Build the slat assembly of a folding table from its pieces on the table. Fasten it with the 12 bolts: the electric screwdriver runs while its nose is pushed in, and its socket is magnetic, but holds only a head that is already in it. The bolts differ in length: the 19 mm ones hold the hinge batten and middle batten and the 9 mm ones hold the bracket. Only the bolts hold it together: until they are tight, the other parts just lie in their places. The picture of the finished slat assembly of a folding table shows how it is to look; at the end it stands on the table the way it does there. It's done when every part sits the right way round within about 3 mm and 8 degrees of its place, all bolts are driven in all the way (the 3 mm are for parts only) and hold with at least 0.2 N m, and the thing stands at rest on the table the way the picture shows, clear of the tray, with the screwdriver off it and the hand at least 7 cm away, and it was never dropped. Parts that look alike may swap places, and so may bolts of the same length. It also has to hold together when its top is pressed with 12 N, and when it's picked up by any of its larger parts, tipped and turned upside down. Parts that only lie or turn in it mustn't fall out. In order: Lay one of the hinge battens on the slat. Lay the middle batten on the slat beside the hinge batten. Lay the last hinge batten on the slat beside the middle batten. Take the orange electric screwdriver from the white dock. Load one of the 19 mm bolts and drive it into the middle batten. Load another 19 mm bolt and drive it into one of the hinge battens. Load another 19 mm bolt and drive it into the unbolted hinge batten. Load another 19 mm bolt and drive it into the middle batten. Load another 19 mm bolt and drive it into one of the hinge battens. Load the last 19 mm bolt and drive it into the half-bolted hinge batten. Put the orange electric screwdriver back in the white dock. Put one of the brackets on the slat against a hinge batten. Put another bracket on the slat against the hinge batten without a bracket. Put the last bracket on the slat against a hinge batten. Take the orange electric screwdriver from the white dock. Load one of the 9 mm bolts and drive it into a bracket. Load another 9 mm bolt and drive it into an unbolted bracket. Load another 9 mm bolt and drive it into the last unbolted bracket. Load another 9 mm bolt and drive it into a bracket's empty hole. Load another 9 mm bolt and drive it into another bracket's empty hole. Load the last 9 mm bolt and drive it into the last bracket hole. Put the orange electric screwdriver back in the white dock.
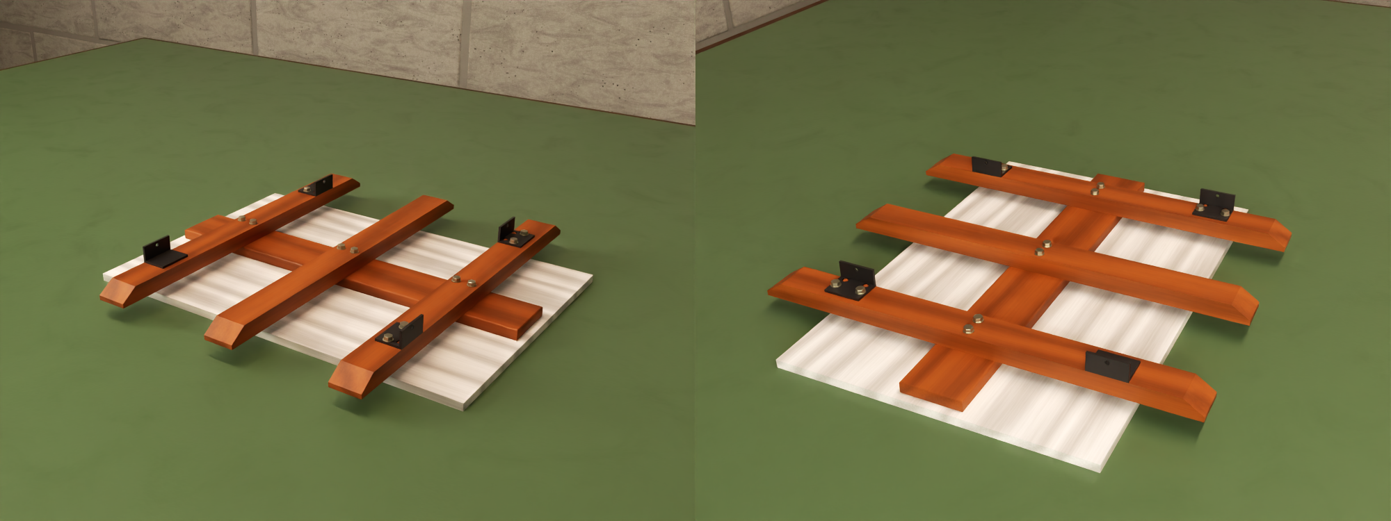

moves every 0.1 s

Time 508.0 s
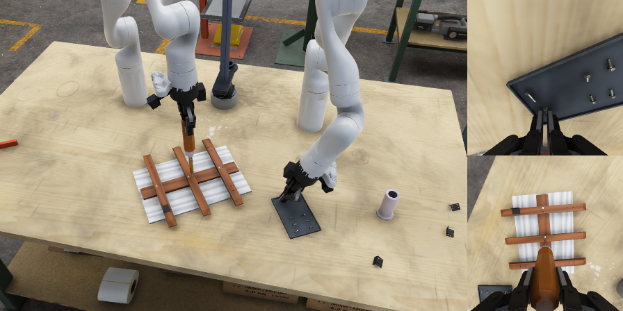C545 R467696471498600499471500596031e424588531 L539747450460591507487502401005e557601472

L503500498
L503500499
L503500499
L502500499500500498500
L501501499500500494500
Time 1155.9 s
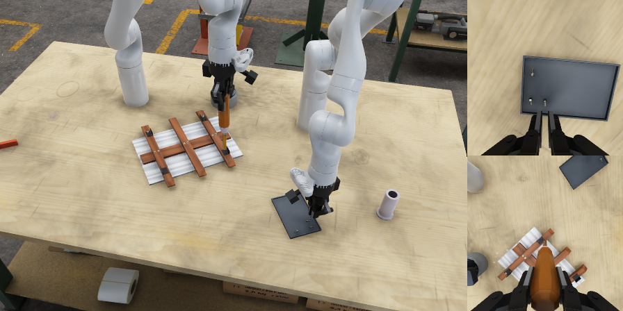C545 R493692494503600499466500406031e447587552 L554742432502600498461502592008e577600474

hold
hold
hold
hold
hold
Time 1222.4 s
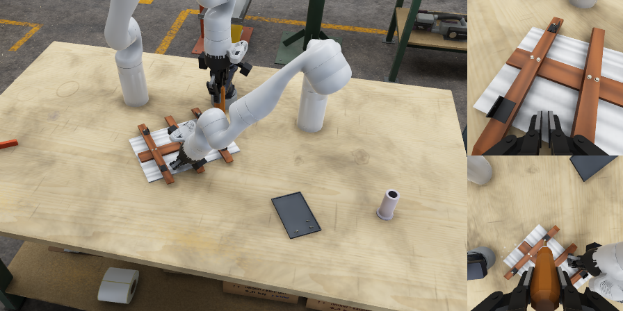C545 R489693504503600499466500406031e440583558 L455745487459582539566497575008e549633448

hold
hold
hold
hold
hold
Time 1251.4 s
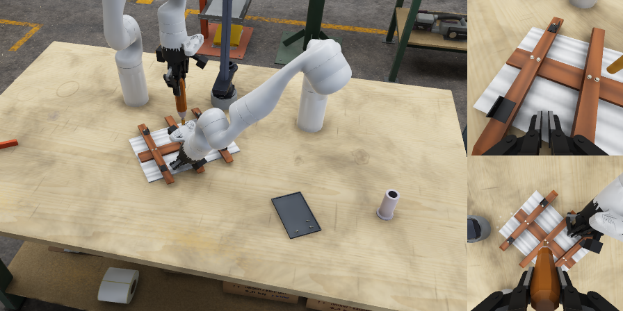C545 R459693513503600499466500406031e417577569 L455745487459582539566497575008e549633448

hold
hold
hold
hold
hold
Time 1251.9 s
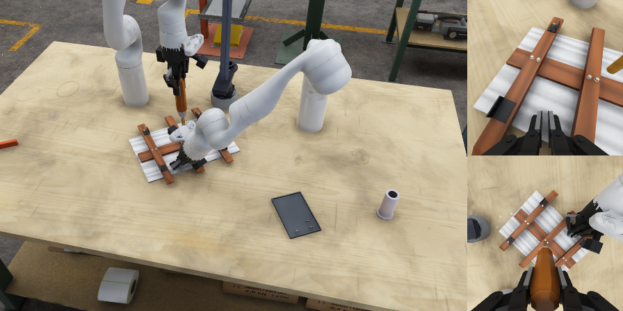C545 R459693513503600499466500406031e417577569 L455745487459582539566497575008e549633448

hold
hold
hold
hold
hold
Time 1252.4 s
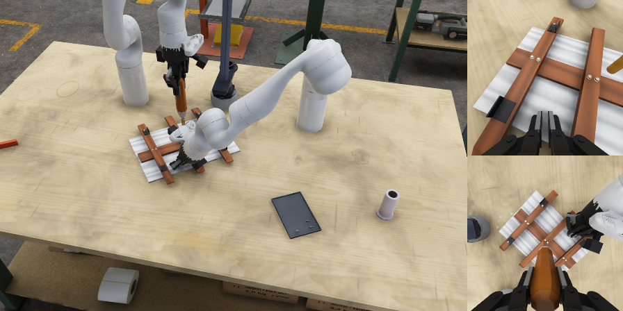C545 R459693513503600499466500406031e417577569 L455745487459582539566497575008e549633448

hold
hold
hold
hold
hold
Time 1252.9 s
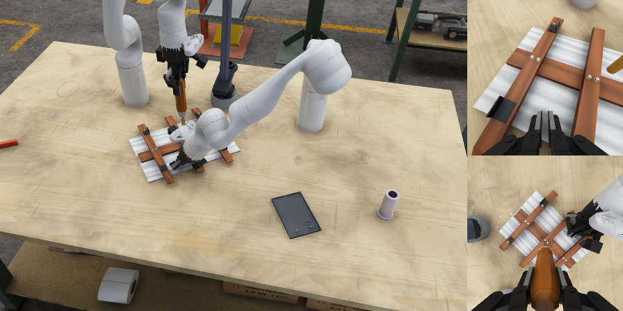C545 R459693513503600499466500406031e417577569 L455745487459582539566497575008e549633448

hold
hold
hold
hold
hold
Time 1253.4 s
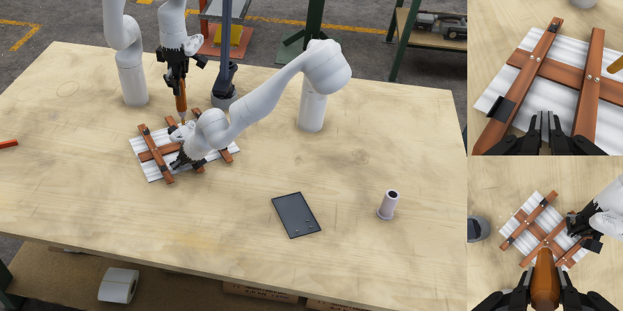C545 R459693513503600499466500406031e417577569 L455745487459582539566497575008e549633448

hold
hold
hold
hold
hold
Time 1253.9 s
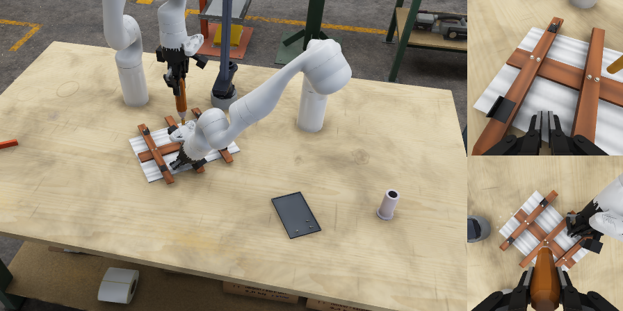C545 R459693513503600499466500406031e417577569 L455745487459582539566497575008e549633448

hold
hold
hold
hold
hold
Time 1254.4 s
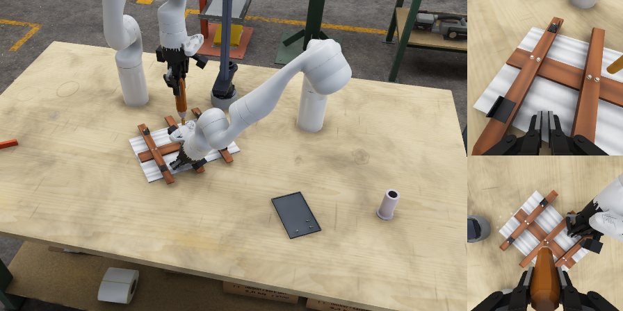C545 R459693513503600499466500406031e417577569 L455745487459582539566497575008e549633448

hold
hold
hold
hold
hold
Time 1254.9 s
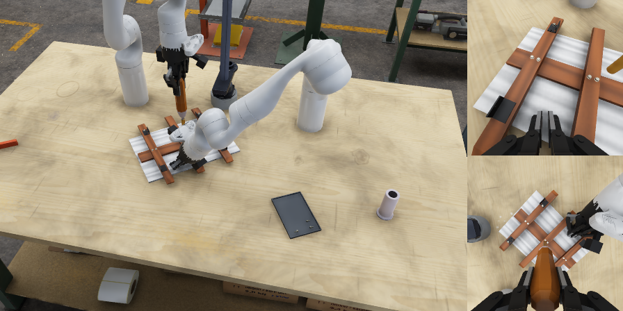C545 R459693513503600499466500406031e417577569 L455745487459582539566497575008e549633448

hold
hold
hold
hold
hold
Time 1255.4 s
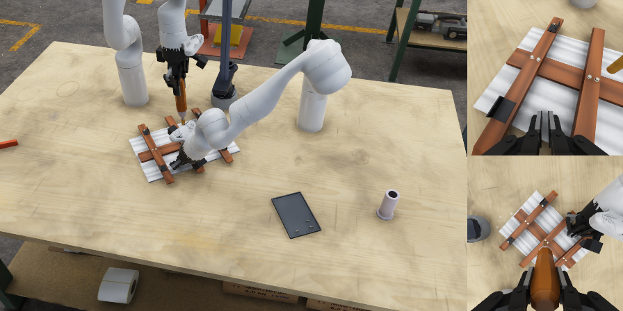C545 R459693513503600499466500406031e417577569 L455745487459582539566497575008e549633448

hold
hold
hold
hold
hold
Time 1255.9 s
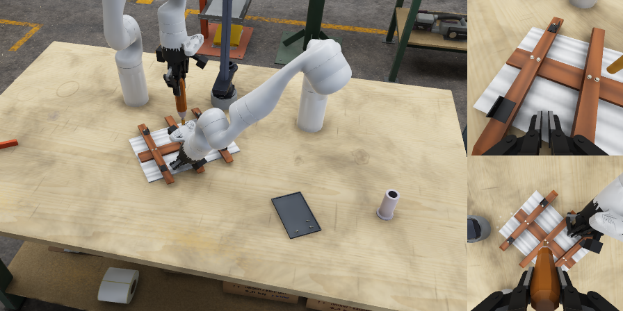C545 R459693513503600499466500406031e417577569 L455745487459582539566497575008e549633448

hold
hold
hold
hold
hold
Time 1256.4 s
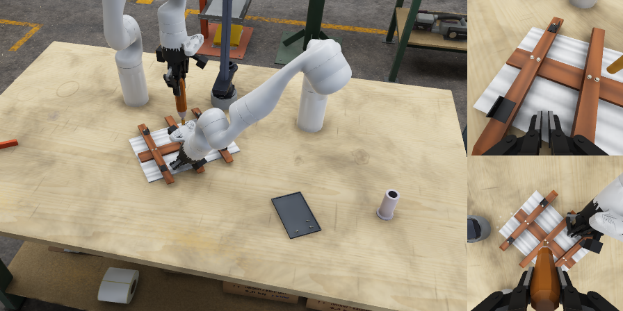C545 R459693513503600499466500406031e417577569 L455745487459582539566497575008e549633448

hold
hold
hold
hold
hold
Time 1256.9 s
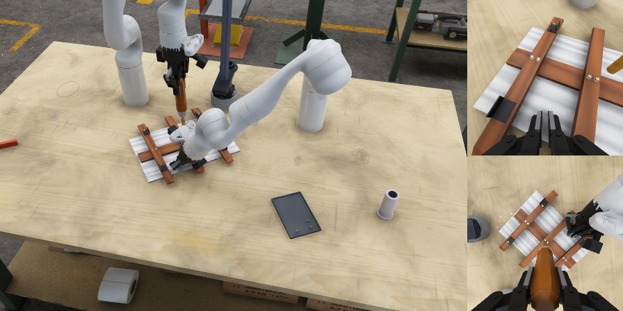C545 R459693513503600499466500406031e417577569 L455745487459582539566497575008e549633448

hold
R500501500
R499503500
R499506500
R500508499
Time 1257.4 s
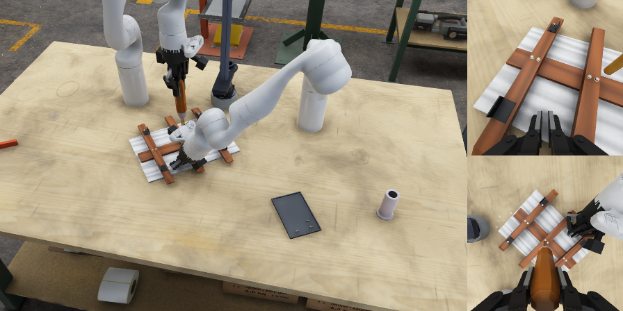C545 R459694513503600499466500406031e418577568 L455745487459582539566497575008e549633448

R500509499
R500508500
R500506500
R500504500
R500502500
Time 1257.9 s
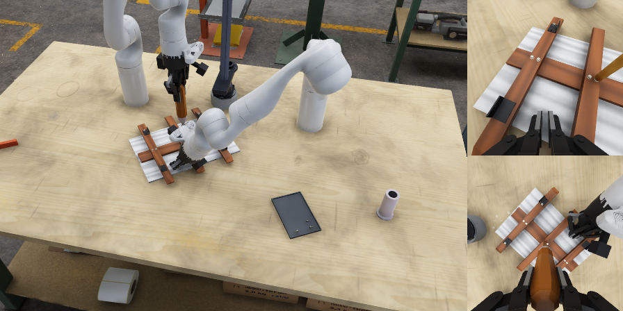C545 R459699512503600499466500406031e420578567 L455745487459582539566497575008e549633448

R500502500
R500503500
R500503500
R499504501
R499505501
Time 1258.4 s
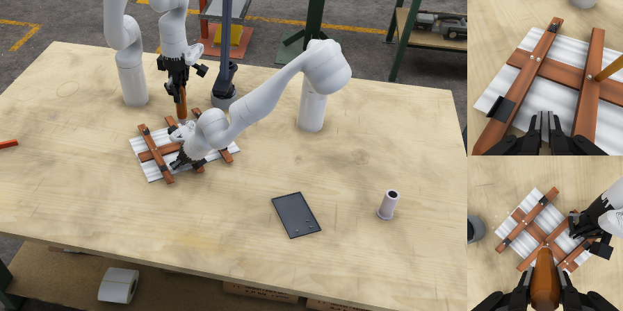C545 R459700512503600499466500406031e421578566 L455745487459582539566497575008e549633448

R499505501
R499506501
hold
R499504501
hold
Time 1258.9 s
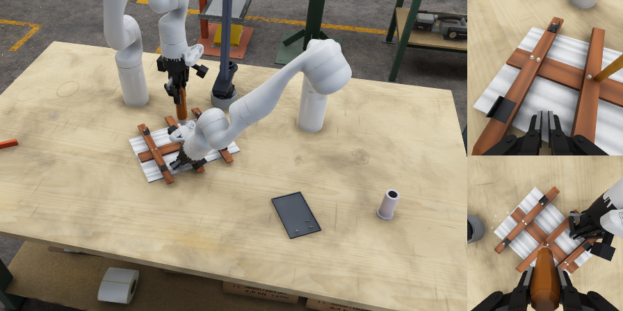C545 R459701513503600499466500406031e421578566 L455745487459582539566497575008e549633448

hold
hold
hold
hold
hold
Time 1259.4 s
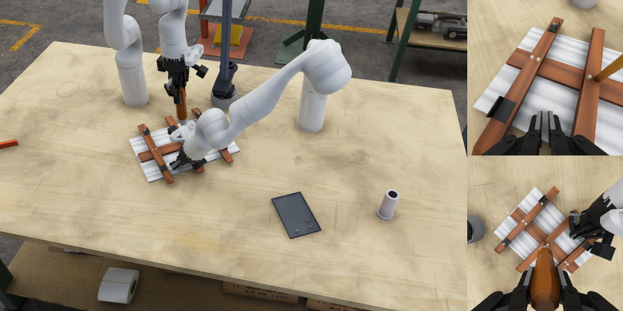C545 R459701513503600499466500406031e421578566 L455745487459582539566497575008e549633448

hold
hold
hold
hold
hold
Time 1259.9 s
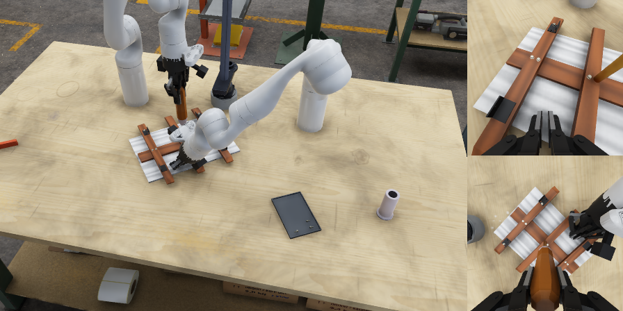C545 R459701513503600499466500406031e421578566 L455745487459582539566497575008e549633448

hold
hold
hold
hold
hold
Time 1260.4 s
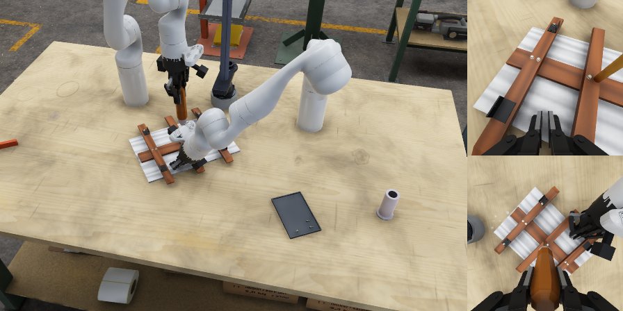C545 R459701513503600499466500406031e421578566 L455745487459582539566497575008e549633448

hold
hold
hold
hold
hold
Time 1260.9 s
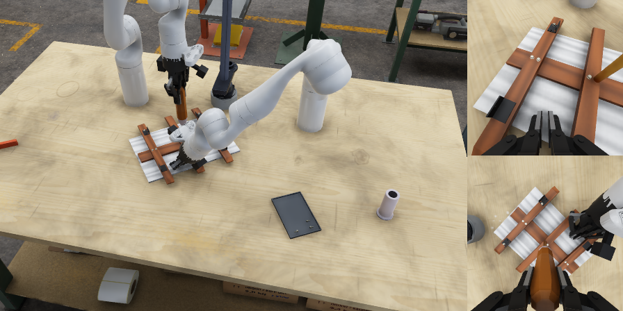C545 R459701513503600499466500406031e421578566 L455745487459582539566497575008e549633448

hold
hold
R500502501
R500499501
R500496500
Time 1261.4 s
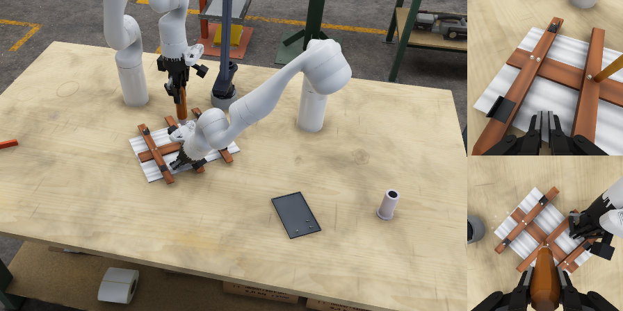C545 R459700513503600499466500406031e421578566 L455745487459582539566497575008e549633448

R499494500
R498491499
R497490498
R495494497
R494498497
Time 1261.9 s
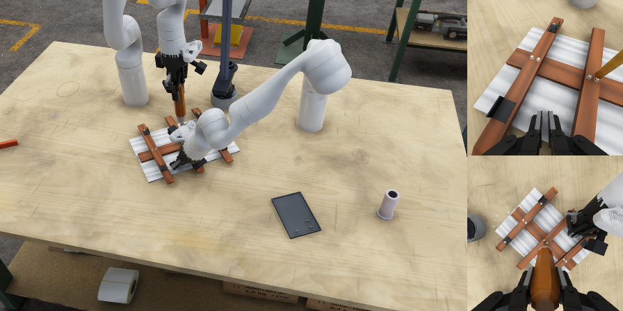C545 R457697512503600499466500406031e419577567 L455745487459582539566497575008e549633448

R495501497
R497503498
R499503499
R500503500
R500502500e505500501
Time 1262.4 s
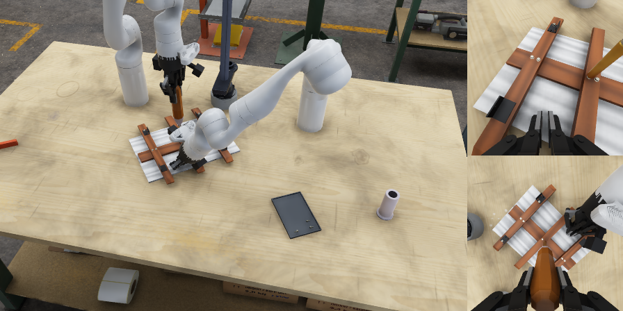C545 R456699511503600499466500406031e419577567 L455745487459582539566497575008e549633448

R499502500
R500502500
R500503501
R500503501
R499504501
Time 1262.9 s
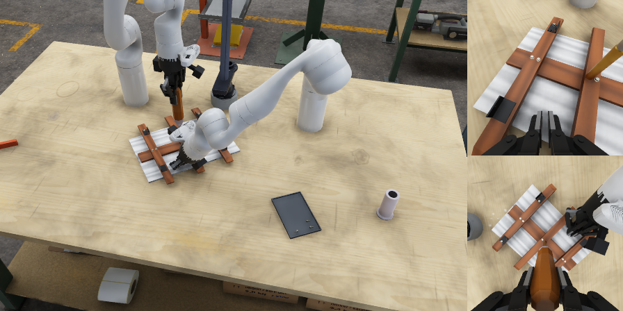C545 R456700511503600499466500406031e421578567 L455745487459582539566497575008e549633448

R499505501
R499505500
hold
R499504501
hold
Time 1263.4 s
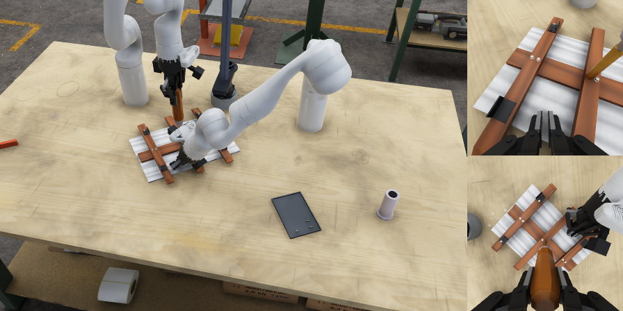C545 R456701511503600499466500406031e421578567 L455745487459582539566497575008e549633448

hold
hold
hold
hold
hold
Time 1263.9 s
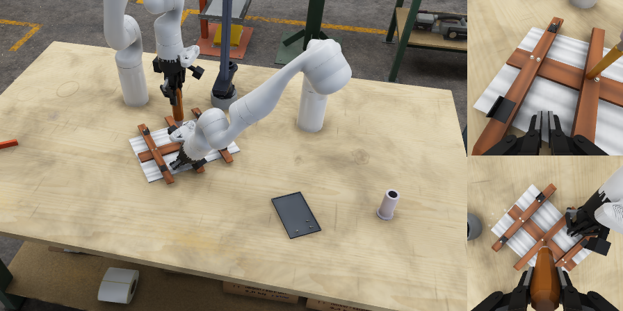C545 R456701511503600499466500406031e421578567 L455745487459582539566497575008e549633448

hold
hold
hold
hold
hold
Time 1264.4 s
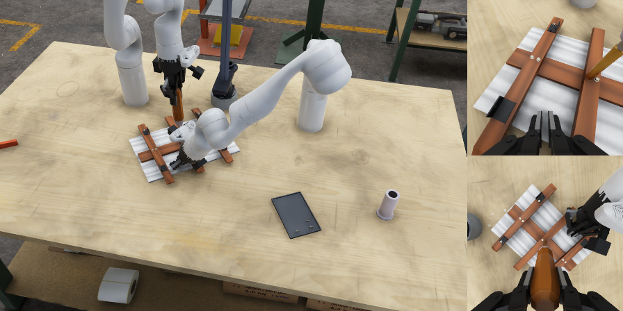C545 R456701511503600499466500406031e421578567 L455745487459582539566497575008e549633448

hold
hold
hold
hold
hold
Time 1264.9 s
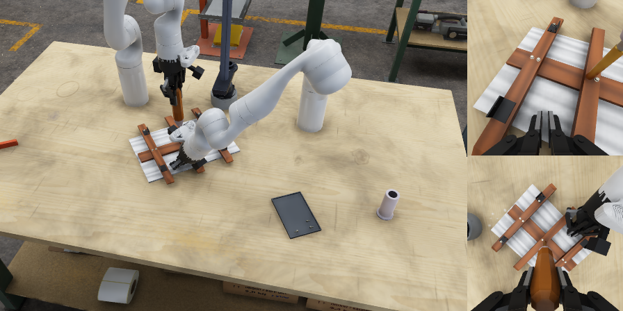C545 R456701511503600499466500406031e421578567 L455745487459582539566497575008e549633448

hold
R499502500
R499500500
R499496500
R498491500
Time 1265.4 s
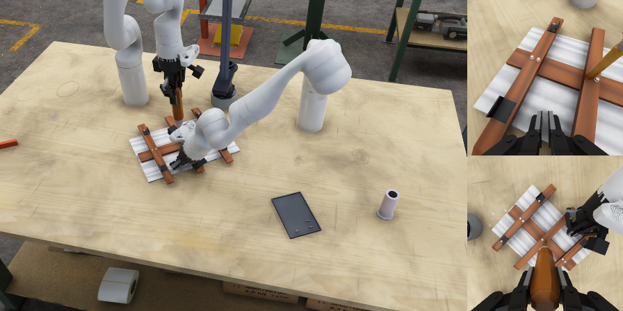C545 R456700511503600499466500406031e420578567 L455745487459582539566497575008e549633448

R495483498
R490475494
R482473490
R473476487
R469483484
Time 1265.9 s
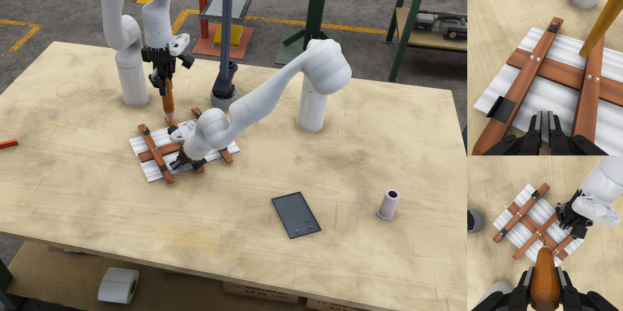C545 R450690508503600499466500406031e413577570 L455745487459582539566497575008e549633448

R469493484
R473502487
R481509491
R490512496
R496511498
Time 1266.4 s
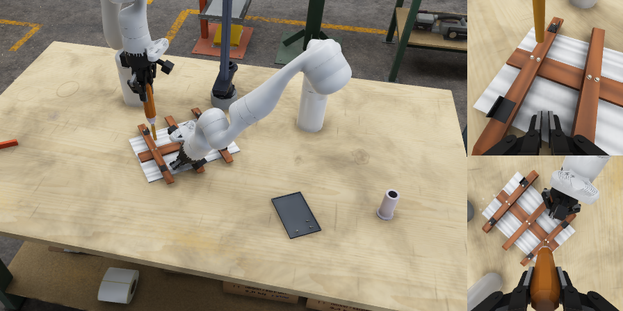C545 R436690502503600499466500406031e414577569 L455745487459582539566497575008e549633448

R499507499
R500503500
hold
hold
hold
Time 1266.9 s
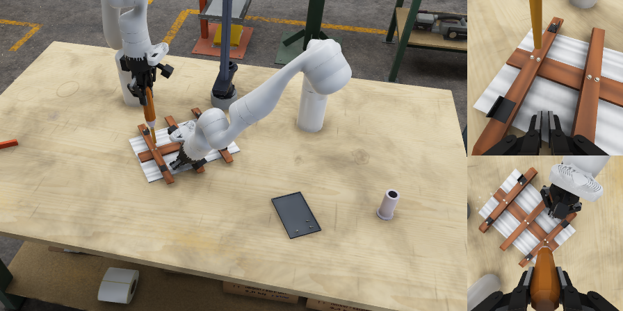C545 R436693502503600499466500406031e415577568 L455745487459582539566497575008e549633448

hold
hold
hold
hold
hold
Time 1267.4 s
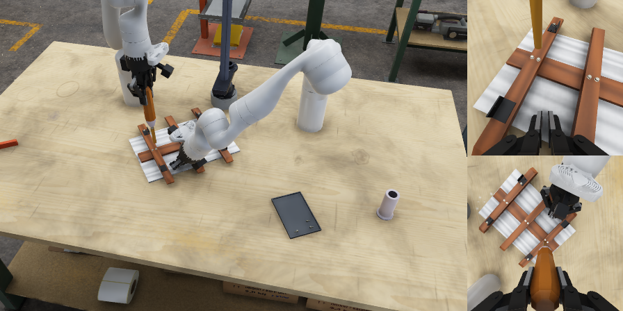C545 R436693502503600499466500406031e415577568 L455745487459582539566497575008e549633448

hold
hold
hold
hold
hold
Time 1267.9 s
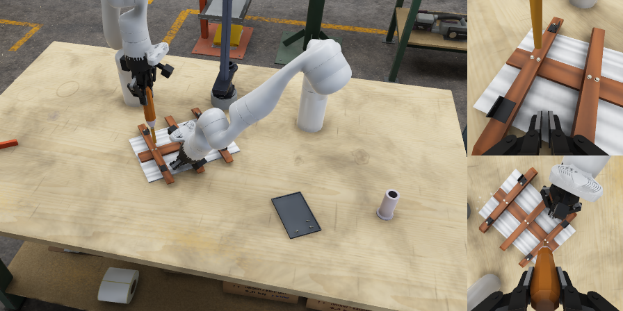C545 R436693502503600499466500406031e415577568 L455745487459582539566497575008e549633448

hold
hold
hold
hold
hold
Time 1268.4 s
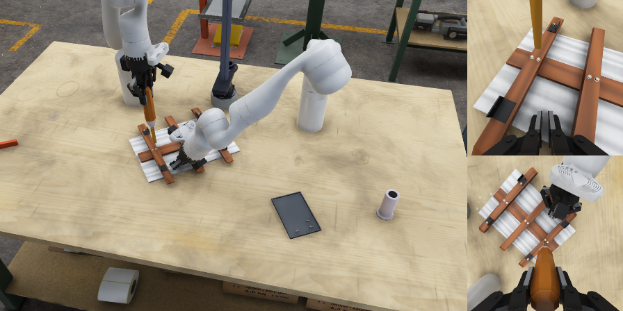C545 R436693502503600499466500406031e415577568 L455745487459582539566497575008e549633448

hold
hold
hold
hold
hold
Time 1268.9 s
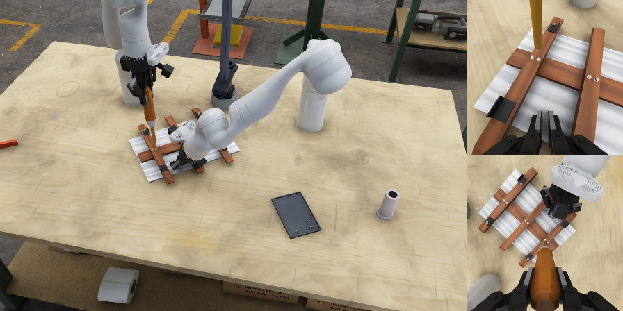C545 R436693502503600499466500406031e415577568 L455745487459582539566497575008e549633448

hold
hold
hold
hold
hold
